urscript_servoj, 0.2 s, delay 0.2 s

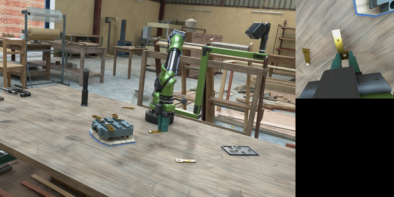R joints -51 23 -22 111 -4 57 37, 327 205 87, 0 0 -100, -49 -87 0, 23. Camera 1481 820 532, -83 -51 -23, -54 83 10
servoj([-0.8843, 0.3996, -0.3872, 1.9397, -0.0642, 0.9866, 0.6498])
rq_move(192)

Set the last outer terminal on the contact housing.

servoj([-0.8840, 0.3786, -0.4698, 1.9233, -0.0613, 1.0464, 0.8484])
rq_move(254)
